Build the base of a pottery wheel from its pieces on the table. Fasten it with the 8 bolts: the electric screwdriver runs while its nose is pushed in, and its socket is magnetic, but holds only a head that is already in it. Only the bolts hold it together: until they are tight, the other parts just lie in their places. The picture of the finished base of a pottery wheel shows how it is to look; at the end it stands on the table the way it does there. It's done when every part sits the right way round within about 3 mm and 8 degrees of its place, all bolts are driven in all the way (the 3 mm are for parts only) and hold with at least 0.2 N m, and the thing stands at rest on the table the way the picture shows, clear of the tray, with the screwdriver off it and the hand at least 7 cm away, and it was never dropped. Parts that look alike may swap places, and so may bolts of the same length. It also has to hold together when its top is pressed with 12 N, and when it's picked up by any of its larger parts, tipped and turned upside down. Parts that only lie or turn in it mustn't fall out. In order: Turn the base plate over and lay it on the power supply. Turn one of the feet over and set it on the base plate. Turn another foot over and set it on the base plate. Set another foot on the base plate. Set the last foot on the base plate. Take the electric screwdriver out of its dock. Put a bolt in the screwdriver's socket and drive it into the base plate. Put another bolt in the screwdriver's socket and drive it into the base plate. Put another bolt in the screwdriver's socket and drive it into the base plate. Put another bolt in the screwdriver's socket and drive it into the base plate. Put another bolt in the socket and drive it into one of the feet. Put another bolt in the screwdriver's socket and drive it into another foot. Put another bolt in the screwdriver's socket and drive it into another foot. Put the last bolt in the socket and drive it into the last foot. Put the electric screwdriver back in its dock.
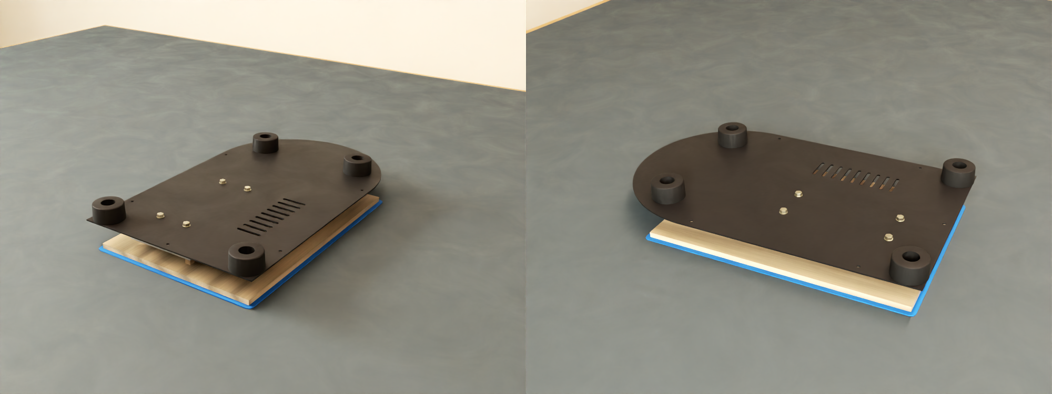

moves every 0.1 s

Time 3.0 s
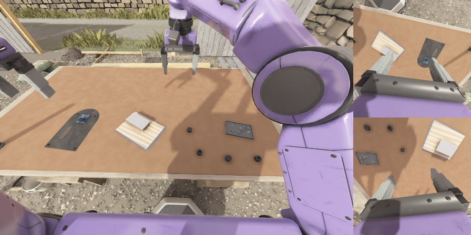C550 R504565356500600498400500501094e543527285 L403558314501600501400501502094e459509255

hold
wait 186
R499500500 L500500499 B500500503
R496500500500499500500 L497500497500499500500 B500500511
R488500500500497500500 L491500491500497500500 B500500523
R478500499500496500500 L484500484500496500500e500500499 B500500535
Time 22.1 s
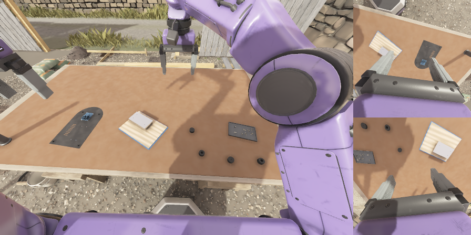C550 R502565356499600497400499499094e543528284 L401558313501600500400501500094e458509255

R470500499500494500500 L479500479500494500500 B500500546
R468500498500494500500 L479500477500494500500e501500499 B500500556
R470500498500494500500 L481500477500494500500 B500500564
R486510503502497491500e469548516 L483500479500495500500e500500500 B500500570
R504499500500500501500 L505499501500500501500 B500500497
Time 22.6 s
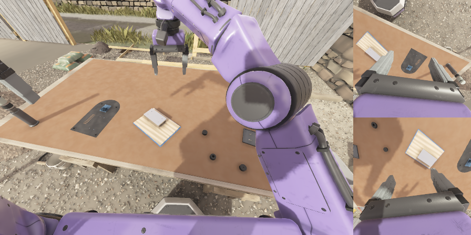C550 R496565356500600497400500494094e538535288 L397558308502600501400502495094e459508255

L506498501
R499499500 L499500499
L495501498500500499500
hold
hold
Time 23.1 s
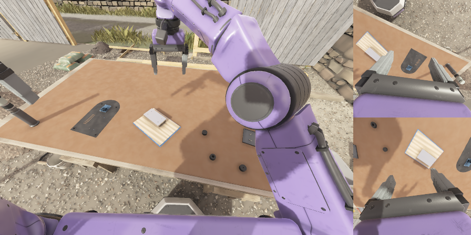C550 R495565356499600497400499494094e537535288 L397558307501600501400501495094e459508254

L503499501
hold
R499500499
hold
hold
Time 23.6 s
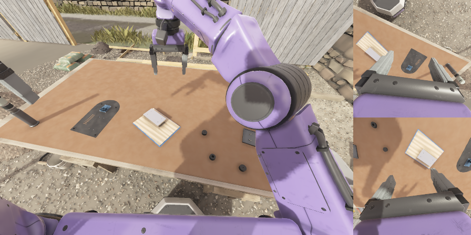C550 R495565356499600497400499494094e537535288 L397558307501600501400501495094e458508254

R501499500
hold
hold
hold
hold
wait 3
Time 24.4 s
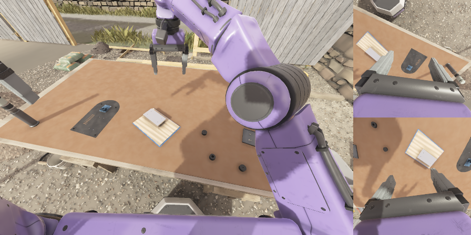C550 R495565356499600497400499494094e537535288 L397558307501600501400501495094e458508254

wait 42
R501500500500499500500
R502501501501495501500 L499499501498502499500
R505502502501490502491 L498497503495505498500
R510504504502479504500 L495494507490509495500
R515506506503468506490 L493492511485514493497
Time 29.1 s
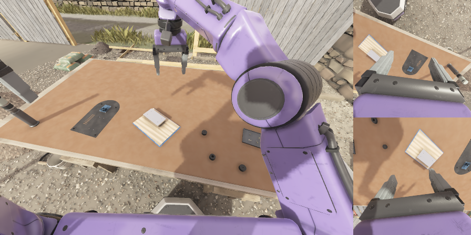C550 R497566357497600498401497484085e539532288 L396556308503600496400503500094e455508256

R519508507505457508500 L489491513481519490500
R522510506506450509491 L485491514478524488497
R523510504507446509500 L477495511479528485500
R523510502508445509491 L469502506481532482497
R523509500509445509500 L460514500486534480500
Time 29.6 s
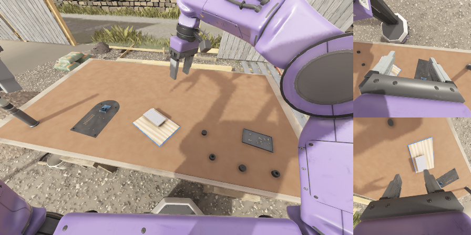C550 R505570359485599500435491424059e555525285 L388553312514592465408525529087e432512269

R523508497510445509491 L455524494491535479500
R523507495511445509500 L455533490497533480500
R523507493511445509490e548510505 L458539488501530483497e464514501
R523507492511445510500 L462546488505527486500
R524507492512445511492 L466551490509526488500e471508488
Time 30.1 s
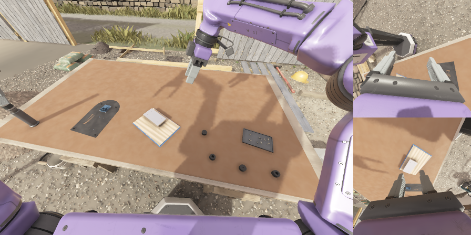C550 R515573358472596498510501400040e574527287 L369566309519586452440549563084e413519273

R526507492512446512500 L473555495512526490500
R526506490512447512500 L480558499515526492496
R527506488512448513500 L491559507517525495500e481500479
R528506488512449514500 L501558515518524497500e494497489
R527506490511452515500 L511554525518523500500e505495498
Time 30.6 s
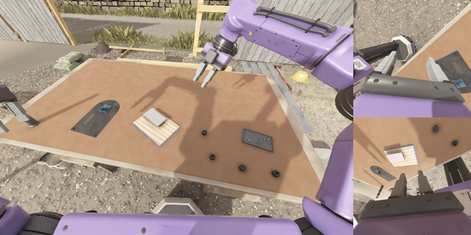C550 R525576354460591489573524437032e591536289 L361590310515592463472539588080e404521266

R525505492509458514503 L520549532518521501500
R519504494507468511500 L528543537518519502500
R513502496505478508495 L534537539517517502500
L538532540516516503500
R503500499501495502500 L540527541515514503500
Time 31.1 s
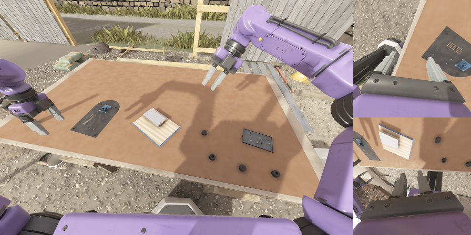C550 R532577351454586478588541477030e596543291 L371608324506598483497517598080e405520267

L539524539513513503500
L535521535512511502500
L527516526509508502500
L519510518507505501500
L511505510
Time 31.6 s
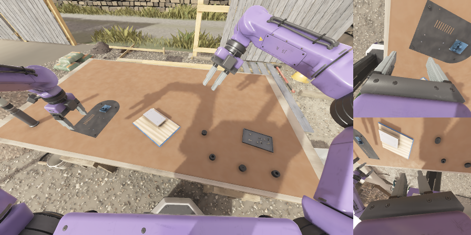C550 R533577351454586478588542478030e596543290 L384617338501600497511503599080e408521270

L505502505502502500500
hold
hold
hold
hold
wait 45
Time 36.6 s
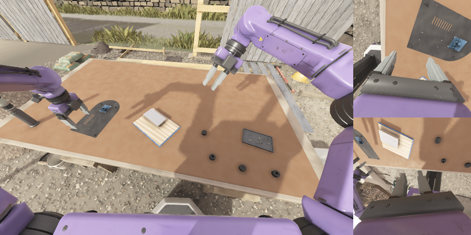C550 R532577351454586478588542478030e596543291 L385617339501600499512501599080e408521271

R498500500 L499500498500499500500 B500500506
R493500501500498500500 L494500493500498500500 B500500517
R483500503500496500500 L485500485500496500500 B500500531
R473500505500494500500 L476501478500495500500 B500500543
R467500505500493500500 L472501473500494500500e494495484 B500500554
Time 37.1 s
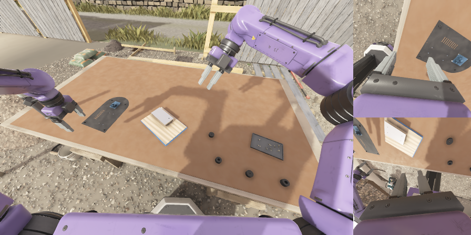C550 R527577352455586476589542482030e593543291 L380617334500600499508501600080e407520270

R467500505500493500500 L472501472500493500500 B500500563
R471499504500494500500 L476500472500494500500 B500500570
R476500503500495500500 L480499475500494500500 B500500575
R480500501500496500500 L484499480500496500500 B500500577
R485500501 L488499486500497500500 B500500578
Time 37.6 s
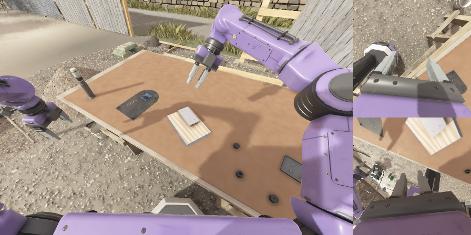C550 R516577354457586472590542489030e583544295 L372617324501600499500501600080e406518264

B500500575
R499499500 L499500498 B500500571
R506499499500501500500 L505500504500501500500 B500500564
R512500498500502500500 L510499510500502500500 B500500555
R518500498500504500500 L515499517500504500500 B500500544
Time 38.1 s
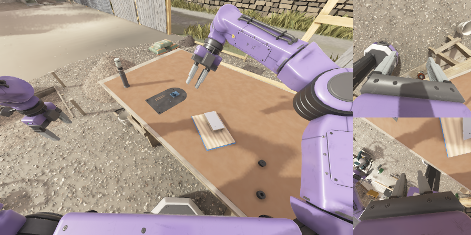C550 R517577354457586472590541488030e582544297 L372618325501600499500501600080e405518263

R525500497501505500500 L520499522500505501500 B500500533
R530500496500506500500 L524499526500506501500 B500500520
R533500495500507500500 L528499529500507500500 B502500507
R533500494500507500500 L529500529500507500500 B511500500
R528500496500506500500 L525500525500506500500 B525500499
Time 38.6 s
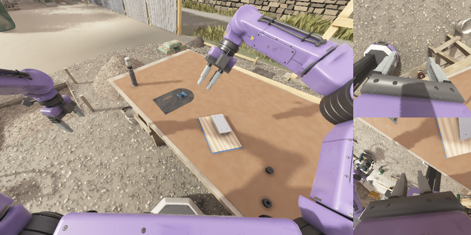C550 R529577352455586477589542480030e591543293 L382617336501600499509501600080e407520268

R519502499 L517502519 B540500500
R510503503499502500500 L509503513 B551500500
B557500500
B558500500
B554500500
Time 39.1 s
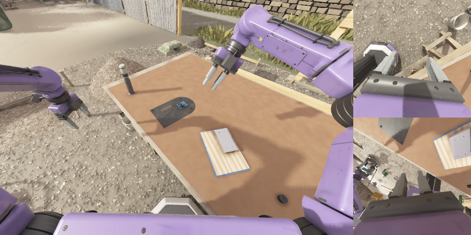C550 R533577351454586478588542478030e596543287 L385618339500600498511501599080e408520267

L500499499500501500500 B544500500
L500499499 B531500500
B515500500
R501497495 L501497498 B504500496
R506497494501501500500 L505497501501501500500 B499500487
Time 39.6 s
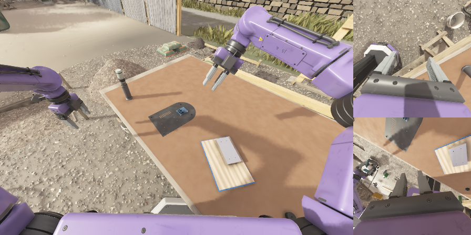C550 R533577351454586477588541478030e596543291 L385617339501600498512502599080e408521271

R514498494500503500500 L513498509501503500500 B499500474
R523502496500505500500e520504489 L522500519500504500500 B500500462
R528502495500506501500 L527500524500506500500 B500500452
R529500493500506501500 L529500523500506500500 B500500444
R527498490500506500500 L527499520500506500500 B500500436
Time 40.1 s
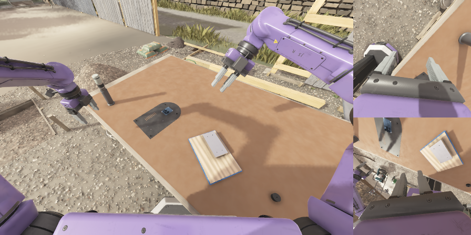C550 R542577349452586481586542472030e602544288 L394617347501600498519501598080e410522273

R524498490500505500500 L524499517500505500500 B500500430
R521500492500505500500 L521500516500505500500 B500500425
R518501494 L519500514 B500500421
R514500495500503500500 L516500511501503500500 B500500419
R510500495 L511499507501502500500e509501506 B500500419
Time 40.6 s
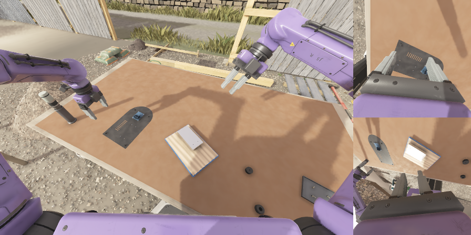C550 R550577346451586484584542467030e608545283 L402617353500600498525502597080e413524278

L506499503 B500500421
L501500500 B500500424
R496499501 L496500497500499500500 B500500429
R492499503500499500500 L491500494500498500500 B500500435
R487499504500497500500 L486500490500497500500 B500500444
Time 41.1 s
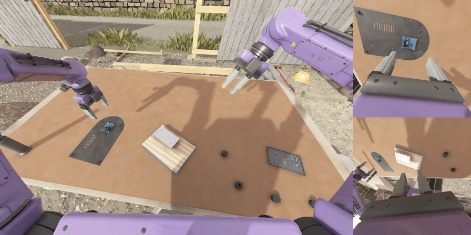C550 R549577346451586484584542467030e609545282 L401617353500600499524501597080e415523279

R483500506500496499500 L482500487500496500500 B500500453
R478500507500495499500 L478500484500496500500 B500500463
R475500508500495500500 L475500481500495500500 B500500474
R473500508500494500500 L472500478500494500500 B500500486
R471500508500494500500 L471500476500494500500
